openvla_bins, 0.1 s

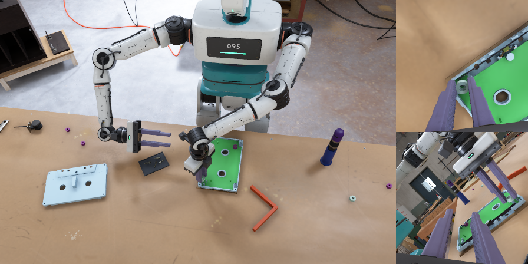R -123 31 1338, 98 10 -15, -6 97 23, 31. L 14 177 1320, 5 60 80, 61 -66 45, 20. Base. Camera 1210, -5 -60 -80

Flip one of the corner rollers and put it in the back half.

128 128 128 128 128 128 63 128 128 129 128 128 128 0 128 128 128
